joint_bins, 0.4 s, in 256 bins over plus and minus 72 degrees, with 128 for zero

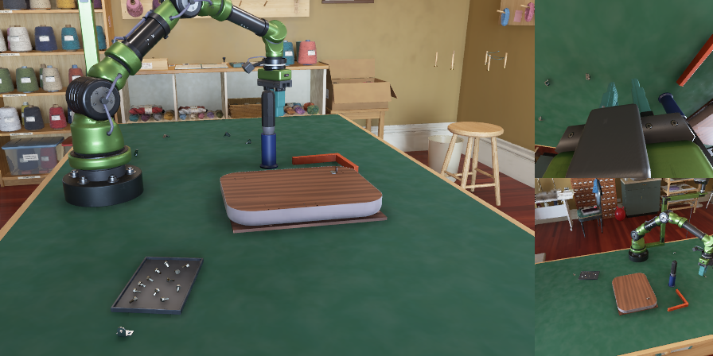R joints -36 46 -2 64 -23 83 -24, 446 308 113, -1 -1 -100, 56 -83 0, 28. Camera 200 -1078 375, 15 94 -32, 99 -16 -1

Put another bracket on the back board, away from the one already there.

117 136 132 120 126 128 130 76
